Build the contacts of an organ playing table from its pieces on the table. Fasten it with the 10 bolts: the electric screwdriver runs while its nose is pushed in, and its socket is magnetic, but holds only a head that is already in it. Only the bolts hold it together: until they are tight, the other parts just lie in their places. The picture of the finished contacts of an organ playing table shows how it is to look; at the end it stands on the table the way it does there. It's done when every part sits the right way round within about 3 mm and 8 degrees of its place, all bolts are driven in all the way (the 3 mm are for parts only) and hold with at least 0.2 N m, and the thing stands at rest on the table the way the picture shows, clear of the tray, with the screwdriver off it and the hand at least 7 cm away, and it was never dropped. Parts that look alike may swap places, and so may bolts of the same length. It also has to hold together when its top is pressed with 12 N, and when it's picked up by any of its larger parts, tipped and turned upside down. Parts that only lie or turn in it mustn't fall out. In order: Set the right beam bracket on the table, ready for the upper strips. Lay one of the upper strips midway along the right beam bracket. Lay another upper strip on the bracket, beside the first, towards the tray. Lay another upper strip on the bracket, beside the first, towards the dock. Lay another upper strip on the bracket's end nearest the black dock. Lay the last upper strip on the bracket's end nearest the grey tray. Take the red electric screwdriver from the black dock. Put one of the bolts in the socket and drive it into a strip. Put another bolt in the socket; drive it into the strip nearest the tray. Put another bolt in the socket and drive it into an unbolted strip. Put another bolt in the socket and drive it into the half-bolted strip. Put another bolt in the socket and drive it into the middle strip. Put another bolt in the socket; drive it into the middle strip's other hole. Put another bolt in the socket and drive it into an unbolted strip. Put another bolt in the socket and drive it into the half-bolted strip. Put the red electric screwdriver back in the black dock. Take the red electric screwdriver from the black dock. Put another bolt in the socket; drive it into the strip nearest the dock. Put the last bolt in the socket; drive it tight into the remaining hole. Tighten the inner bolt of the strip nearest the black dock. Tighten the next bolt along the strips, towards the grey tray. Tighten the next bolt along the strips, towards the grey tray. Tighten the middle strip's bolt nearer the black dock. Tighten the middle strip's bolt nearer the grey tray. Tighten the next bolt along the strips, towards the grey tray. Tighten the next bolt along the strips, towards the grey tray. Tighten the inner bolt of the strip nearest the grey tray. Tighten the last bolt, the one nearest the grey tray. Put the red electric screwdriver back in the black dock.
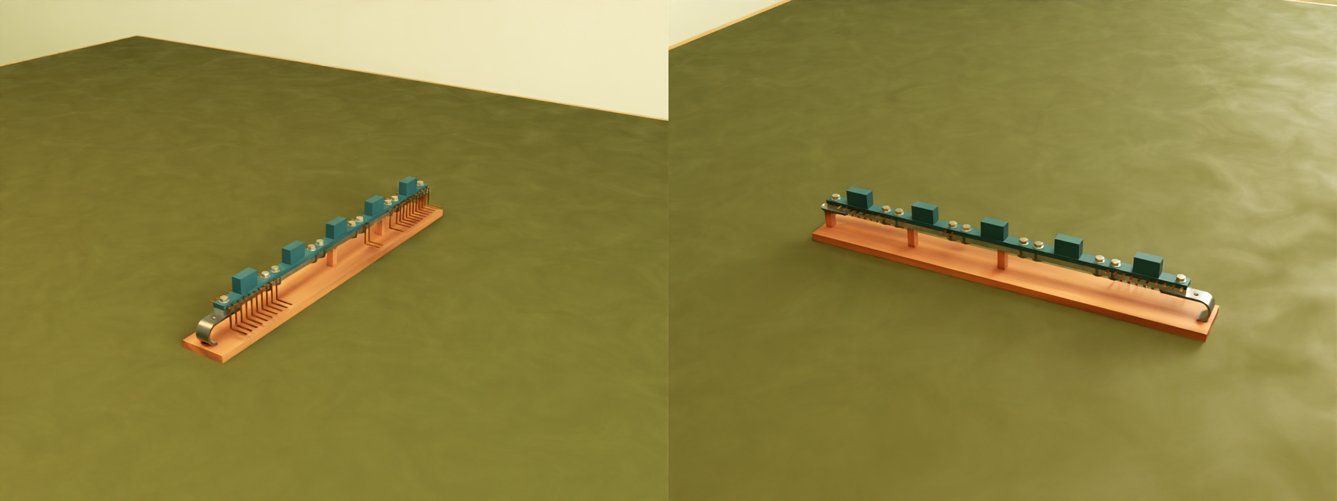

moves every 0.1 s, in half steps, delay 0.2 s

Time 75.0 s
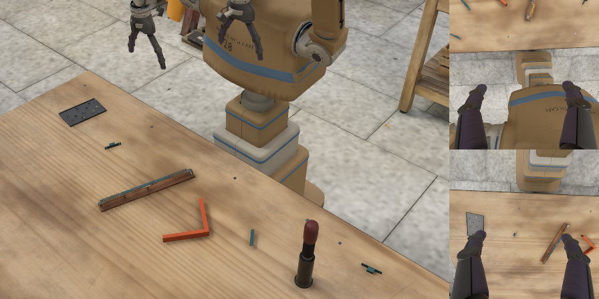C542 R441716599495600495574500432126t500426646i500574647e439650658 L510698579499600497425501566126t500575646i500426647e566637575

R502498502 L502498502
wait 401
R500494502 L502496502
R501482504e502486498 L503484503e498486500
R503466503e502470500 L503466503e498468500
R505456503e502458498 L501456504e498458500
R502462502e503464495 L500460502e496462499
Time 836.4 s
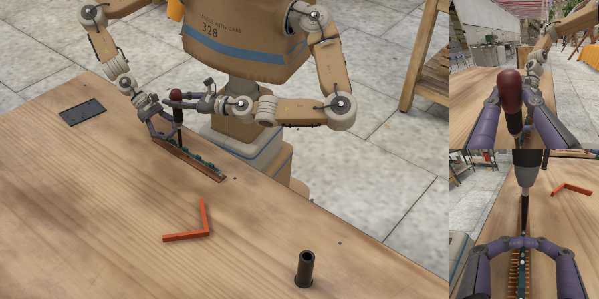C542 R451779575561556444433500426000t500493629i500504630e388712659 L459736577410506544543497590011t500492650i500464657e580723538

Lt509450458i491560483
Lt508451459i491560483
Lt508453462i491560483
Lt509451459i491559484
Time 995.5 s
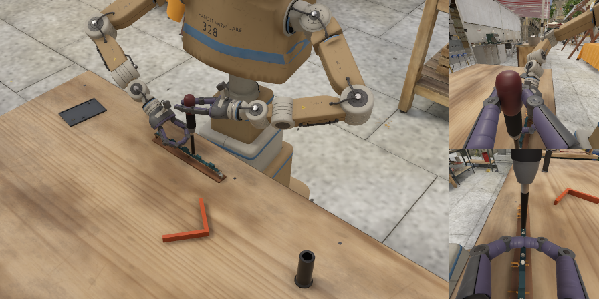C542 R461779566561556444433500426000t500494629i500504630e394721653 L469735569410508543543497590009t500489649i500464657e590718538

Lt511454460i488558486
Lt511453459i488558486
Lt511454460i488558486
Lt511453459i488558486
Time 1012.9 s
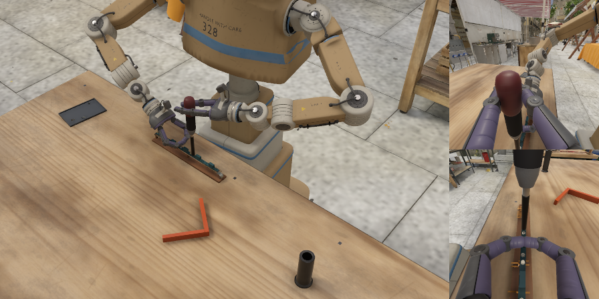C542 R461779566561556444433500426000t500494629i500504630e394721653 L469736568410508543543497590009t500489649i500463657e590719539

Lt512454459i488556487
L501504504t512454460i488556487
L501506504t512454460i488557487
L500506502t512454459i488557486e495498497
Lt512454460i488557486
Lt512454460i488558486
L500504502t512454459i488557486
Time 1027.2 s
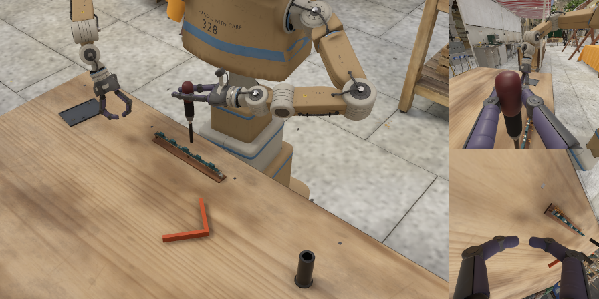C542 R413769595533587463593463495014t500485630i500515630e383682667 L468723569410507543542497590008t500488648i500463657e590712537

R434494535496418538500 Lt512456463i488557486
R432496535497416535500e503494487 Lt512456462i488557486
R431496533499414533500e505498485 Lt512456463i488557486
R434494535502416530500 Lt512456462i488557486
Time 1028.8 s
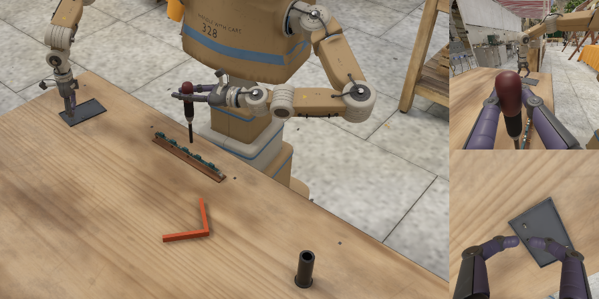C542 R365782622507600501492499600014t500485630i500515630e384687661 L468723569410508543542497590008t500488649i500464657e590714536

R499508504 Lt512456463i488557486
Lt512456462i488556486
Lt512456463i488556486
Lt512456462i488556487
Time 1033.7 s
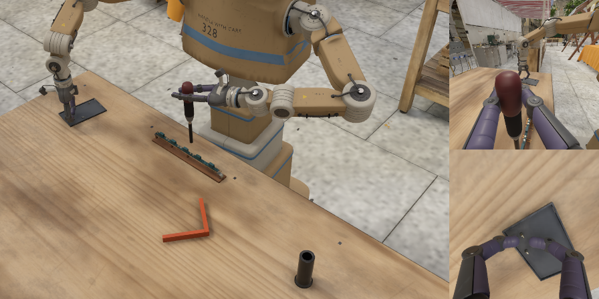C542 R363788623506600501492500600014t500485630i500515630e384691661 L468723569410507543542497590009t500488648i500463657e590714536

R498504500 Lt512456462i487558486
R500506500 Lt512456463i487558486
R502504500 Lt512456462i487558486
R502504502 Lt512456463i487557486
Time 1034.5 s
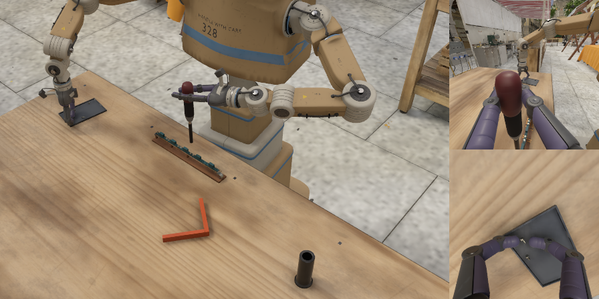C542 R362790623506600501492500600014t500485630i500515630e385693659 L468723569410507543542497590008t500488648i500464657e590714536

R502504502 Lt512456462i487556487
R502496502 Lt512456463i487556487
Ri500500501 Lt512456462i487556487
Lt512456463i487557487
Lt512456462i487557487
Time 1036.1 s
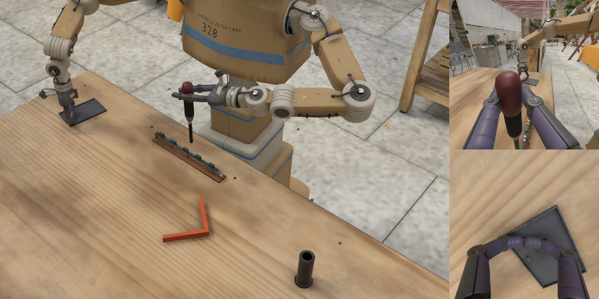C542 R362791623506600501492500600001t500490630i500508631e385694659 L468723569410507543542497590008t500488649i500464657e590714536

Rt500503498i500496498 Lt512456462i487557487
Rt500503499 Lt512456463i487557487
Lt512456462i487558486
Lt512456463i487558486
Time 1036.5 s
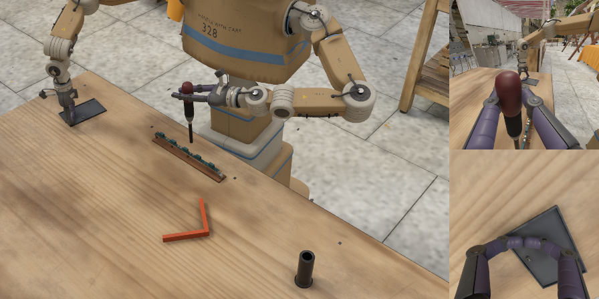C542 R362791623506600501492500600001t500490629i500508630e385694659 L468723569410507543542497590009t500488648i500462657e590714536

Rt500502499 Lt512456462i487558486
Lt512456463i487557486
Lt512456462i487557486
Lt512456463i487557486
Lt512456462i487556486
Lt512456463i487556486
Lt512456462i487556487
Lt512456463i487555487
Lt512456462i487555487
Lt512456463i487556487
Lt512456462i487556487
Lt512456463i487556487
Lt512456462i487556487
Lt512456463i487556487
Rt500501499i500498499 Lt512456462i487556487
Rt500499500i500501500 Lt512456463i487556487
Rt500497500i500503500 Lt512456462i487556487
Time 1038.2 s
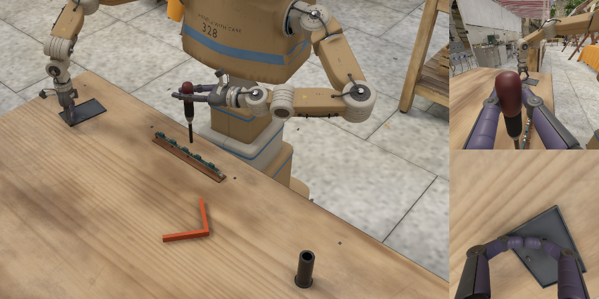C542 R362791623506600501492500600001t500490629i500508630e385694659 L468723569410507543542497590009t500488649i500463657e590714536

Rt500495500i500505500 Lt512456463i487556487
Ri500505500 Lt512456462i487556487
Ri500504500 Lt512456463i487556487
Rt500499501i500503501 Lt512456462i487556487
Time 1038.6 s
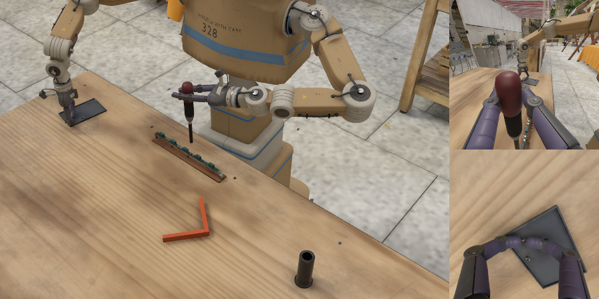C542 R362791623506600501492500600008t500487629i500511630e385694659 L468723569410507543542497590009t500488649i500463657e590714536

Lt512456463i487556487
Lt512456462i487556487
Lt512456463i487556487
Rt500499500 Lt512456462i487556487
R500494502 Lt512456463i487556487
R500488502 Lt512456462i487556487
R502480502 Lt512456463i487555487
R502480502 Lt512456462i487555487
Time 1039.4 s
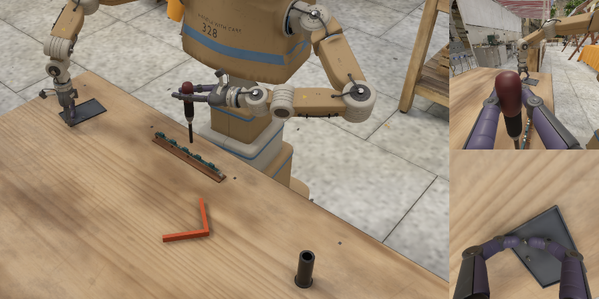C542 R362791623506600501492500600013t500485630i500514631e385693659 L468723569410507543542497590008t500488648i500463657e590714536

R503482503 Lt512456463i487555487
Lt512456462i487555487
R502494502 Lt512456463i487555488
Lt512456462i487554488
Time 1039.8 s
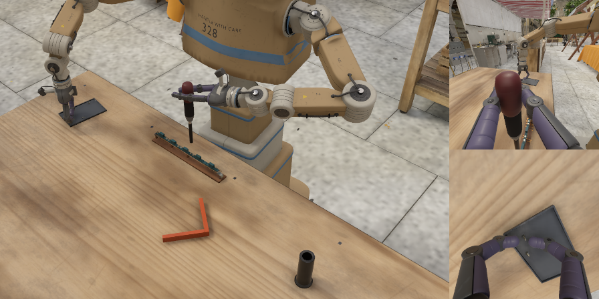C542 R362788623506600501492500600014t500484630i500515631e384692660 L468723569410507543543497590008t500488648i500464657e590714536

Lt512456463i487555488
Lt512456462i487556488
Lt512457463i487557487
Lt512456462i487557487
Lt512457463i487557487
Lt512457463i487557487
Lt512457463i487557487
Lt512457463i487557487
Lt512457463i487557487
R502496502 Lt512457463i487557487
Lt512457463i487557487
Lt512457463i487557487
Lt512457463i487557487
Lt512457463i487557486
Lt512457463i487558486
Lt512457463i487557486
Lt512457463i487556486
R505498503 Lt512457463i487556487
R505502505 Lt512457463i487556487
R506504507 Lt512457463i487555487
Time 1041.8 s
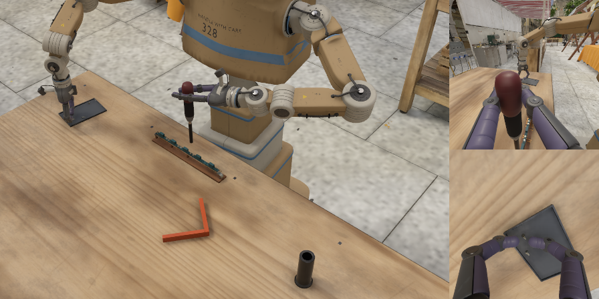C542 R362787623506600501492500600014t500484630i500515631e384691660 L468723569410507543542497590007t500488648i500464657e590714536

R508504507 Lt512457463i487557487
R508504507 Lt512457463i487557487
R506504507 Lt512457463i487557487
R503504505 Lt512457463i487557487
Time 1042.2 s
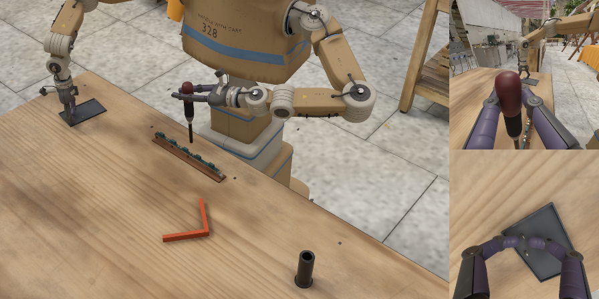C542 R363789624506600501492500600014t500484630i500515631e384692661 L468723569410507543542497590009t500488648i500463657e590714536

R502504502 Lt512457463i487557487
R502506502 Lt512457463i487557487
R502506502 Lt512457463i487557487
R500504502 Lt512457463i487558486
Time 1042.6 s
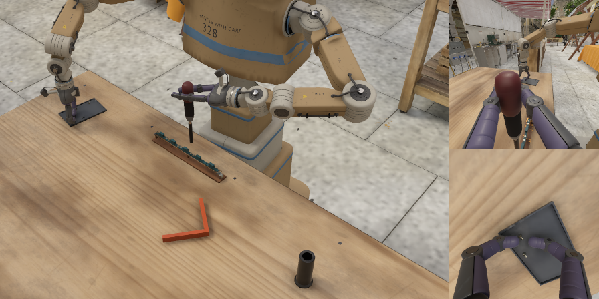C542 R364790624506600501492500600014t500484630i500515631e384693661 L468723569410507543542497590009t500488648i500462657e590714536

R502496502 Lt512457463i487558486
Lt512457463i487558486
Lt512457463i487557486
Lt512457463i487557486
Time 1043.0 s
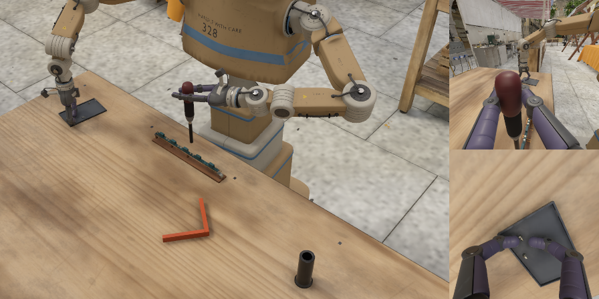C542 R364791624506600501492500600014t500484630i500515631e384693661 L468723569410507543542497590008t500488648i500463657e590714536

Lt512457463i487557486
Lt512457463i487556487
Rt500504500i500496500 Lt512457463i487556487
Rt500505500i500495500 Lt512457463i487556487
Rt500505500i500495500 Lt512457463i487557487
Rt500504500i500495500 Lt512457463i487557487
Rt500503500i500495500 Lt512457463i487557487
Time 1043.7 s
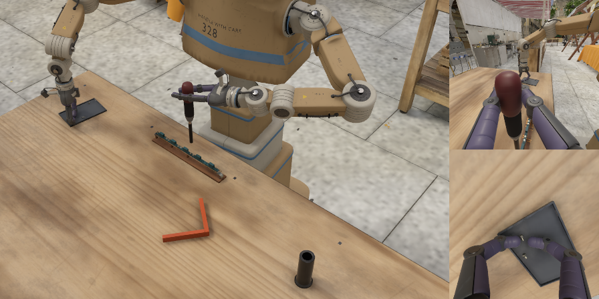C542 R364791624506600501492500600008t500487630i500512631e384693661 L468723569410507543542497590008t500488648i500463657e590714536

Rt500503500i500495500 Lt512457463i487558487
Rt500504500i500496500 Lt512457463i487558486
Rt500502500i500499500 Lt512457463i487558486
R500498502t500501499i500497498 Lt512457463i487558486
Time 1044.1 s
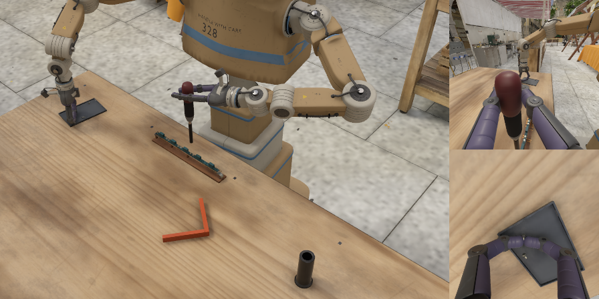C542 R364791624506600501492500600000t500492630i500507631e384693661 L468723569410507543542497590009t500488648i500462657e590714536

Rt500502497i500494496 Lt512457463i487557486
Rt500502498 Lt512457463i487557486
Rt500503498 Lt512457463i487556486
Lt512457463i487556487
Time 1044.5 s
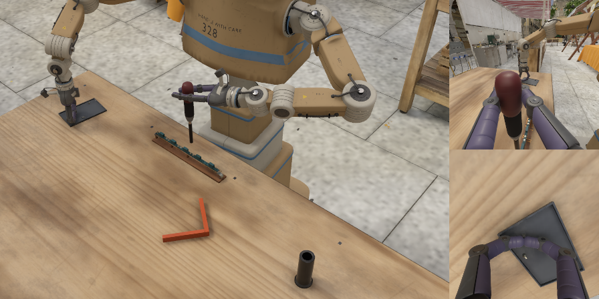C542 R363791624506600501492500600000t500492630i500506631e384693661 L468723569410507543542497590008t500488648i500464657e590714536

Lt512457463i487556487
Lt512457463i487556487
Lt512457463i487557487
Lt512457463i487557487
Lt512457463i487557487
Lt512457463i487558487
Lt512457463i487558487
Lt512457463i487558486
Lt512457463i487559486
Lt512457463i487559486
Lt512456462i487558486
Lt512456462i487558486
Lt512456462i487558486
Lt512457463i487558486
Lt512456462i487558486
Lt512457463i487558486
Lt512457463i487558486
Lt512457463i487558486
Lt512457463i487558486
Lt512457463i487558486
Lt512457463i487558486
Lt512457463i487558486
Lt512457463i487558486
Lt512457463i487558486
Lt512457463i487558485
R502492502 Lt512457463i487558485
R504486501498500500500 Lt512457463i487558485
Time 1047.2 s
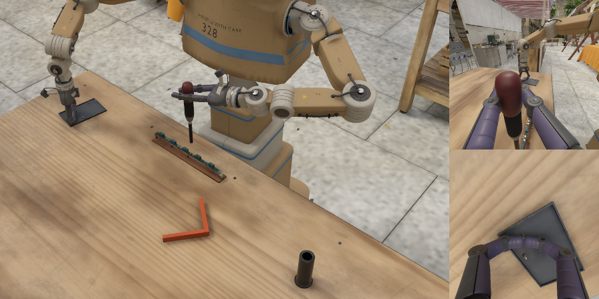C542 R363791624506600501492500600000t500492630i500506630e384693661 L468723569410507543542497590008t500488648i500463657e590714536

R506480501496506499500 Lt512457463i487557486
R512474499495518495500 Lt512457463i487556486
R522476495492540490500 Lt512457463i487556486
R533480493486562483500 Lt512457463i487557486
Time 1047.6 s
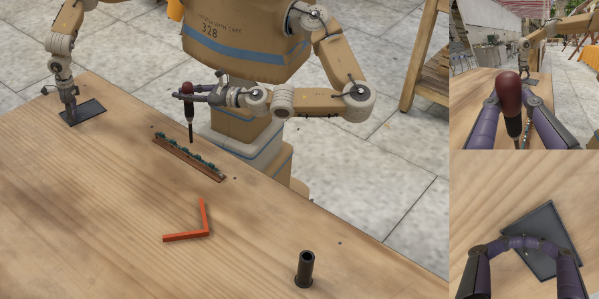C542 R364788624507600499495502600000t500492630i500506630e383692663 L468723569410507543543497590007t500488648i500464657e590714536

R539486492484574475500 Lt512457463i487556486
R541488491486580470500 Lt512457463i487556487
R543490489487580466500 Lt512457463i487556487
R545488488490580461500 Lt512457463i487556487
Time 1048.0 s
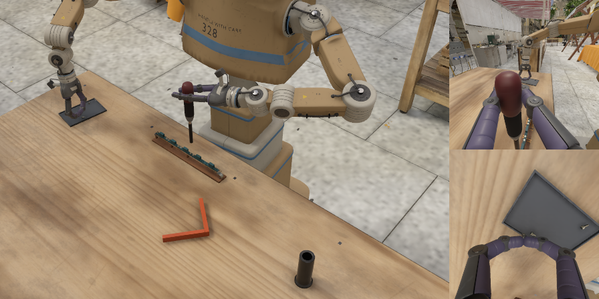C542 R372785621517597484540508591000t500492630i500506630e382693671 L468723569410507543543497590007t500488648i500464657e590714536

R545488490493580457500 Lt512457463i487556487
R545488490496578454500 Lt512457463i487557487
R545490490498578451500 Lt512457463i487557487
R543492491502572451500 Lt512457463i487557487
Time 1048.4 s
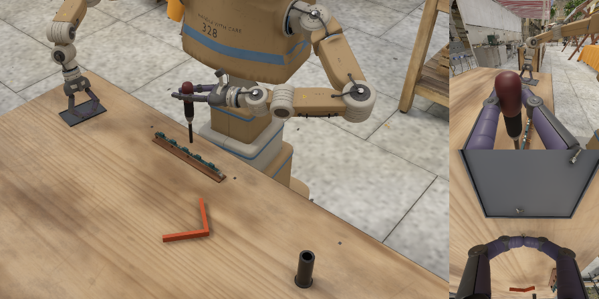C542 R383783617528589465584495554000t500492630i500505630e381697681 L468723569410507543543497590009t500488648i500463657e590714536

R543490491503570446500 Lt512457463i487557487
R545490488506568441500 Lt512457463i487557487
R545490490509566439500e505516525 Lt512457463i487557487
R543490491509560439500 Lt512457463i487557487
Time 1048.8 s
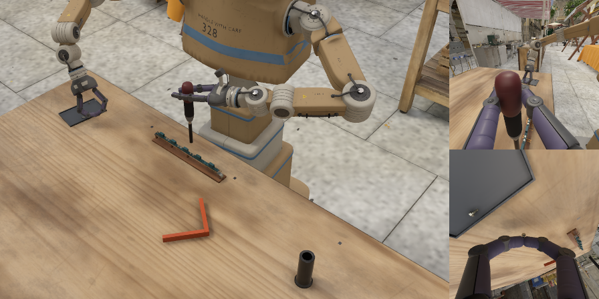C542 R391780612536578449592461505000t500492630i500505630e382702690 L468723569410508543543497590009t500488648i500463657e590714536

R543490489513558434500 Lt512457463i487557487
R543492489514556432500 Lt512457463i487557486
R545492488516552429500 L499498504t512457463i487557486
R545490490518548429500 L493498508t512457463i487557486
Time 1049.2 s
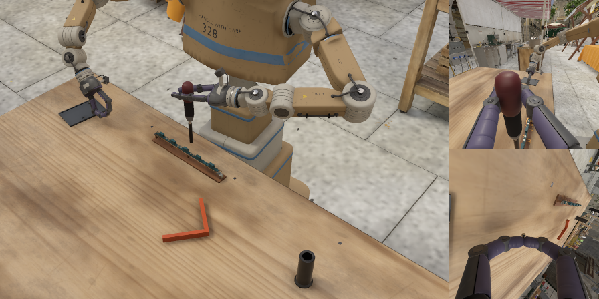C542 R398777608544565438558427465000t500492630i500505630e383706695 L468723569410508543542497590009t500488648i500463657e590714536

R545492488521544426500 L477496519t512457463i487556487
R545492488523540424500 L458496535t512457463i487555487
R547492488524536421500 L439498550t512457463i487555487
R547492488525534417500 L427498559t512457463i487556487
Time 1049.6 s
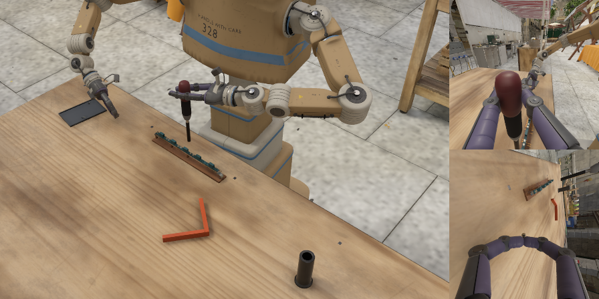C542 R405776604551550430500418442000t500492630i500505630e385711699 L464723572410507543543497590008t500488648i500463657e587715536

R547492488525530417500 L419496562t512457463i487556487e398516503
R543492489526522421500 L421494562t512457463i487556487
R545492488526518421500 L420494564t512457463i487556487
R545494488526514421500 L418498565t512457463i487556487
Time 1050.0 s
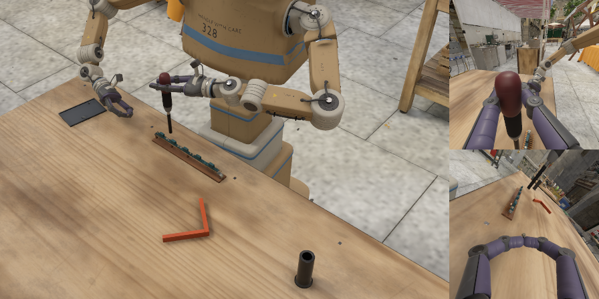C542 R412776602558531425445447436000t500492630i500505630e389720700 L448723583410507543543497590008t500488648i500463657e570720535

R542494485521508436500 L420496564t512457463i487556487e400506529
R535492482515504456500 L425496561t512457463i487556487
R527492482507502476500 L441496549498500500500t512457463i487556487
R518494488502502489500 L462498533t512457463i487556487
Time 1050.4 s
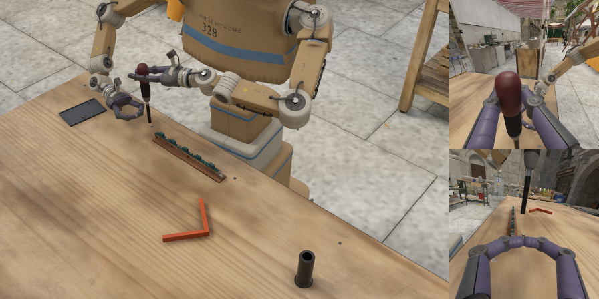C542 R420777599563513424424493436000t500492630i500505630e394730699 L431723596410507543543497590008t500488648i500463657e549723540

R509498494 L481496516t512457463i487556487
R505498497 Lt512457463i487556487
R504496499500500502500 Lt512457463i487556487
Lt512457463i487556487
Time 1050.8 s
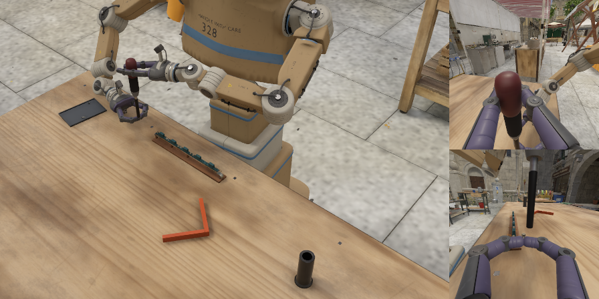C542 R422777597563510423423500436000t500492630i500505630e396733697 L423723603410508543543497590008t500488648i500463657e538723545

Lt512457463i487555488
Lt512457463i487555488
Lt512457463i487555488
Lt512457463i487556487
Lt512457463i487556487
Lt512457463i487557487
Lt512457463i487555487
Lt512457463i487555488
Lt512457463i487555488
Lt512457463i487555488
Lt512457463i487556488
Lt512457463i487557487
Lt512457463i487557487
Lt512457463i487557487
Lt512457462i487556487
Lt512457462i487556487
Lt512457463i487556487
Lt512458463i487556487
Lt512458463i487556487
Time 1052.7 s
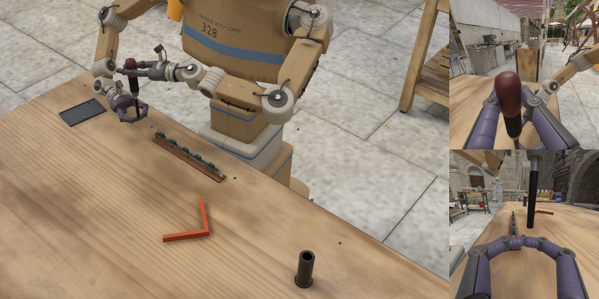C542 R423777597563510423423500436000t500492630i500505630e396733697 L423723602410508543543497590008t500487648i500463657e537723545

Lt512457463i487556487
Lt512458463i487556487
Lt512457463i487556487
Lt512457463i487556487
Ri500495498 Lt512457463i487556487
Lt512457463i487556487
Lt512457462i487556487
Lt512457463i487556488
Lt512457463i487556488
Lt512457463i487556488
Lt512457463i487558487
Lt512457463i487558487
Lt512457463i487558487
Lt512457463i487557487
Lt512457463i487557487
Lt512457463i487557487
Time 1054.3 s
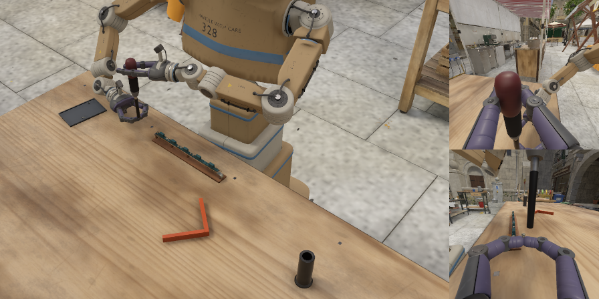C542 R423777597563510423423500436000t500492630i500505631e396733697 L423723602410508543543497590010t500487648i500461657e537723545

Lt512457463i487557487
Lt512457463i487557487
Lt512457463i487557487
Lt512457463i487557486
Lt512457463i487557486
Lt512457463i487557486
Lt512457463i487556487
Lt512457463i487556487
Lt512457463i487555487
Lt512457463i487556487
Lt512457463i487557487
Lt512457463i487556487
Lt512457463i487556487
Lt512457463i487556487
Lt512457463i487556487
Lt512457463i487556487
Lt512457463i487556487
Lt512457463i487556487
Lt512457463i487556487
Lt512457463i487556488
Lt512457463i487556488
Lt512457463i487556488
Lt512457463i487557487
Lt512457463i487558487
Lt512457463i487558487
Lt512457463i487556487
Lt512457463i487556487
Lt512457463i487556487
Lt512457463i487556487
Lt512457463i487556487
Lt512457463i487556487
Lt512457463i487556487
Lt512457463i487556487
Lt512457463i487556487
Lt512457463i487556487
Lt512457463i487556487
Lt512457463i487556487
Lt512457463i487556487
Lt512457463i487556487
Lt512457463i487556487
Lt512457463i487556487
Lt512457463i487556487
Lt512457463i487556487
Lt512457463i487556487
Lt512457463i487556487
Lt512457463i487556487
Lt512457463i487556487
Lt512457463i487556487
Lt512457463i487556487
Lt512457463i487556487
Lt512457463i487556487
Lt512457463i487556487
R502496498 Lt512457463i487556487
R501496496 Lt512457463i487556487
R502496489500502500500 Lt512457463i487556487
R501494487500504500500 Lt512457463i487556487
R501492487 Lt512457463i487556487
